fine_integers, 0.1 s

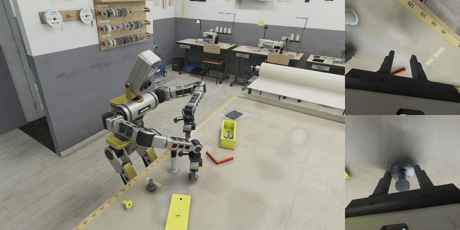R 516 -37 29, 0 0 -100, -50 86 0, 57. L 360 141 130, 0 0 -100, -33 94 0, 40. Base. Camera 1002 -935 982, -51 71 -48, 81 59 1
51586,-3661,2916,8164,-30310,-13,5727,35952,14074,12957,-5282,30938,-17,3956,0,0,0

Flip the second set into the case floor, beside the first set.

51636,-3538,5645,8719,-30260,-322,4722,36062,14140,13366,-5293,31003,-490,3956,-8,-5,1
